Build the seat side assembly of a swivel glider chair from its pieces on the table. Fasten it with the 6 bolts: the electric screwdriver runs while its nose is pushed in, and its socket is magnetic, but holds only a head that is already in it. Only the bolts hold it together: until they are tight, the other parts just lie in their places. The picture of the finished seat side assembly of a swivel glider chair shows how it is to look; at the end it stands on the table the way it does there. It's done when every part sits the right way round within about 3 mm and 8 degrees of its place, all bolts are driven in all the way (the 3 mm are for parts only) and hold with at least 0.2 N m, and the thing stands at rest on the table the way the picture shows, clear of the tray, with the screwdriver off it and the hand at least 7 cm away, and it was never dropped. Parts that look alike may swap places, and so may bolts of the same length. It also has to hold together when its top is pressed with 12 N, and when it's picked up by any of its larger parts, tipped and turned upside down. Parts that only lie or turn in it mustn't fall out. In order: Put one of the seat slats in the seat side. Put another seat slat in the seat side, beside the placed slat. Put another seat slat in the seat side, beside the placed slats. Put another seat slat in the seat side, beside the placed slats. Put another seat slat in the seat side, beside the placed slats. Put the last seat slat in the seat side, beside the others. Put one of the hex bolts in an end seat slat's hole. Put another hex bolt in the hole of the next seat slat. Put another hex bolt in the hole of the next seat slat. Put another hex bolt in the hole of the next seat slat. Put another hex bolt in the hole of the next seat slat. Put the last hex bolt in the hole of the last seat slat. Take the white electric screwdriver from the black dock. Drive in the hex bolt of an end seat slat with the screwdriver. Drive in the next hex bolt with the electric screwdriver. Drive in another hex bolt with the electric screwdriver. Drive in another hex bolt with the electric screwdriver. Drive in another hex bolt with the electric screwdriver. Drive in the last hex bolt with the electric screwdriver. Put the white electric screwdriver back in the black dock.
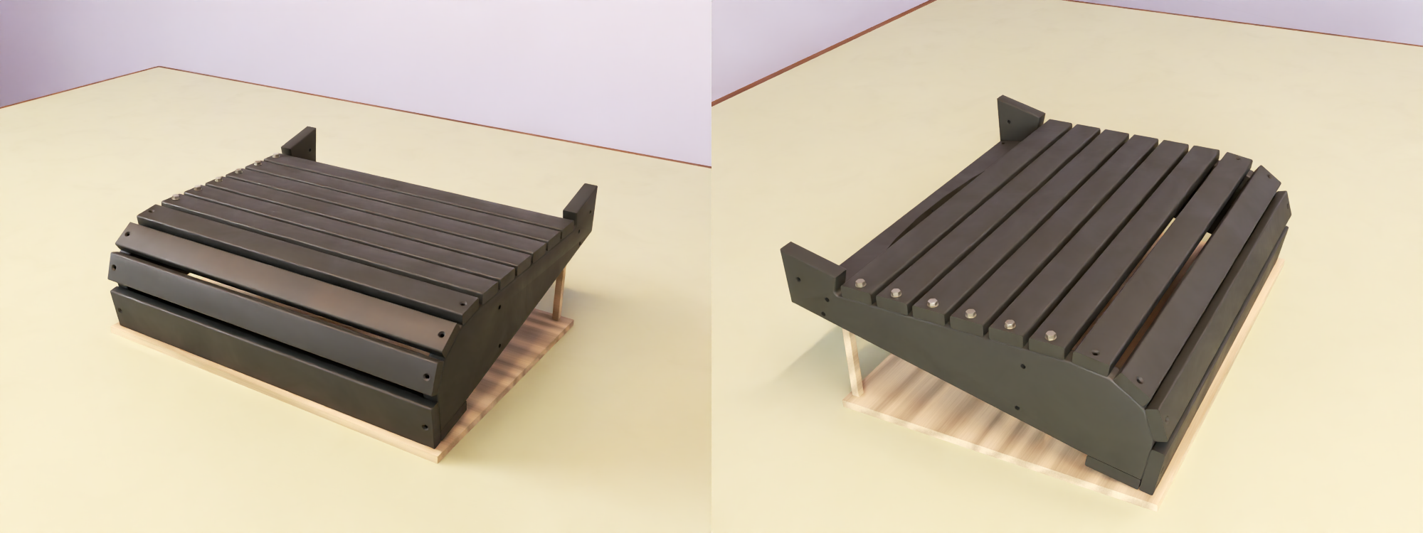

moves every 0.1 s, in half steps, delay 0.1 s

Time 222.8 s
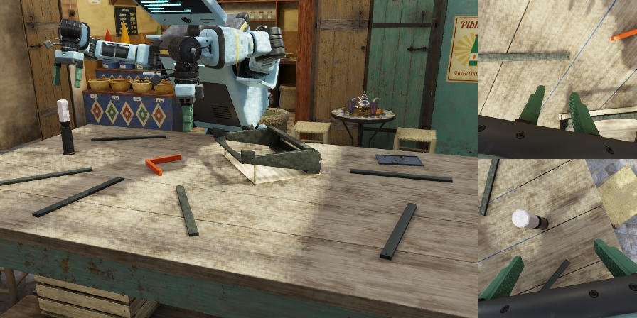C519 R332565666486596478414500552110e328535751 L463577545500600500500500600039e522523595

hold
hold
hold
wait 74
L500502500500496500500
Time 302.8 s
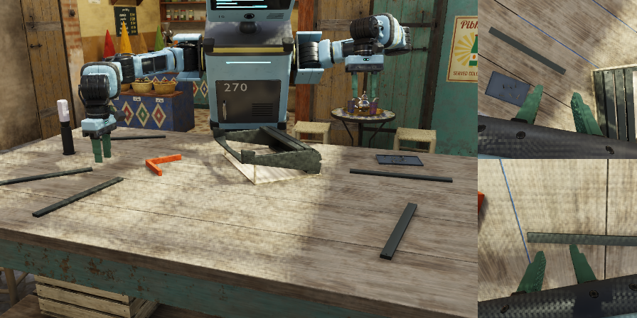C519 R396603556499600500475500403038e394545633 L599565594500597474400500501044e647526667

R499498506500466500500
R502498505500466500500
R502498505500466500500
R502498505500466500500
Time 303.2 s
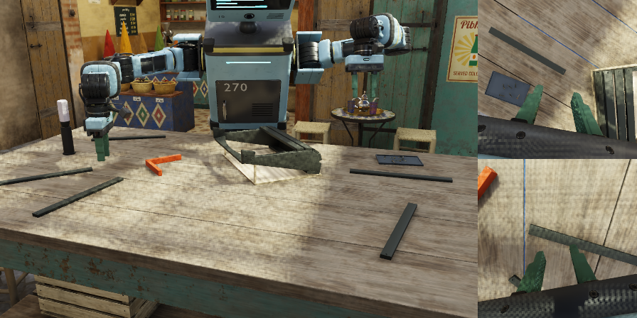C519 R397603557500600500505500400038e393545634 L599565594500597474400500501044e647526667

R502498505500466500500
R500496504500468500500
R500496504500466500500
R502498505500466500500
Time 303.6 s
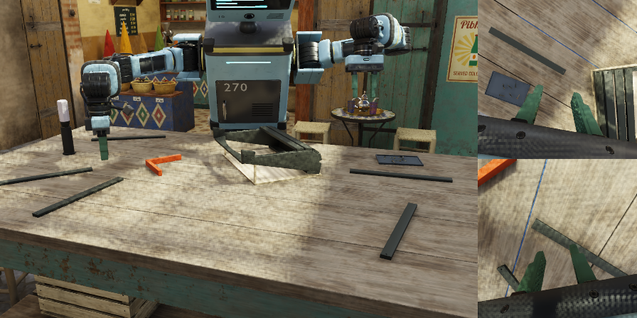C519 R397602559500600500530500405038e392546635 L599565594500597474400500501044e647526667

R502498505500466500500e495492504
R500498504500466500500
R501496503500466500500
R502500505500466500500
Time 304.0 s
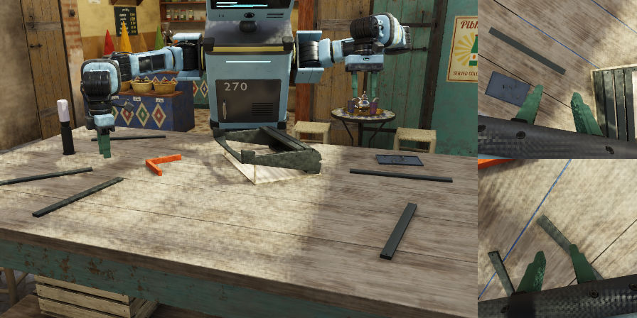C519 R397601560500600499554500416038e391544636 L599565594500597474400500501044e647525667

R502496505500466500500
R500498504500468500500
R500498504500470500500
R500498504500472500500
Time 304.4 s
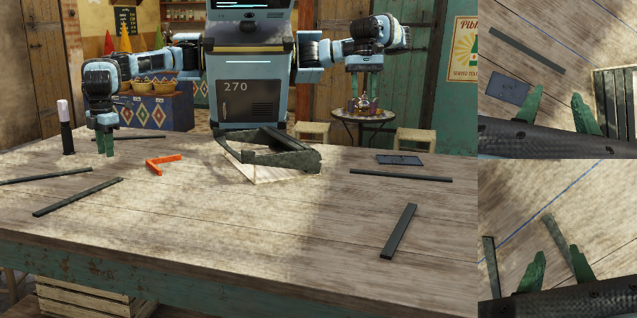C519 R397601561500600499574500433038e390545637 L599565594500597474400500501044e647525667

R501498503500476500500
R501500503500484500500
R499500502500490500500
R500500500500494500500
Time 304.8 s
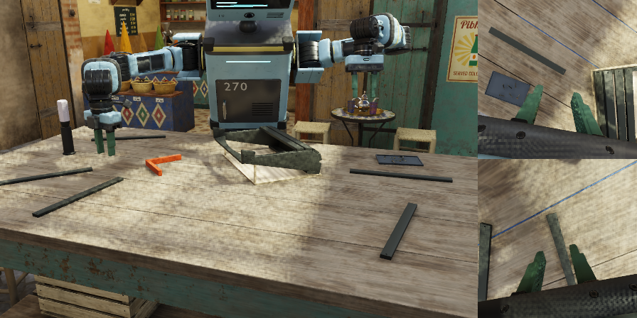C519 R397600561500600499585500447038e389545638 L599565594500597474400500501044e647525667

hold
R500500500
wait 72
R500502500
R500508500
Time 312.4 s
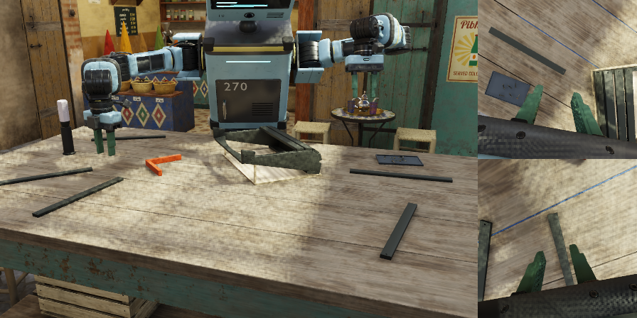C519 R397600561500600499586500449038e389545638 L599565594500597474400500501044e647525667

R500516500
R501528498
R501538498
R500542500
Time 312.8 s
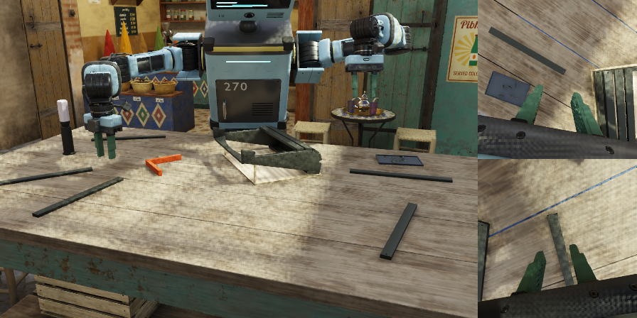C519 R397604561500600499586500449038e389546638 L599565594500597474400500501044e647525667

R500542500e503510499
R502540501
R502532501
R502524501
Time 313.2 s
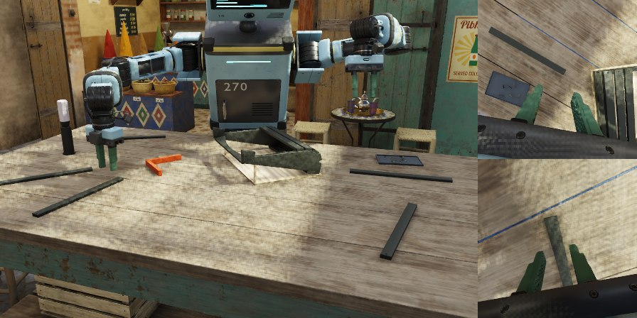C519 R398613561500600499586500449038e390549637 L599565594500597474400500501044e647525667

R500512500
hold
hold
hold
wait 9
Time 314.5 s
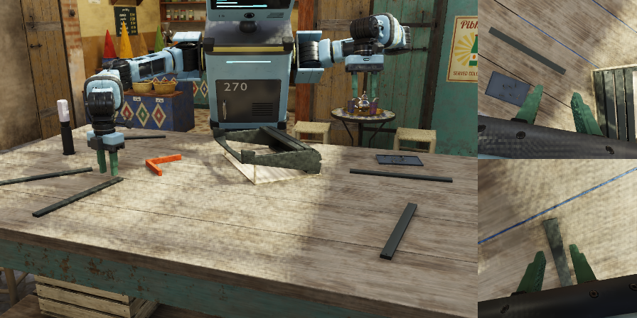C519 R398616561500600499586500449038e390551637 L599565594500597474400500501044e647525667

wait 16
R500504500
R500510500
R498518499
R497522501
R499524502
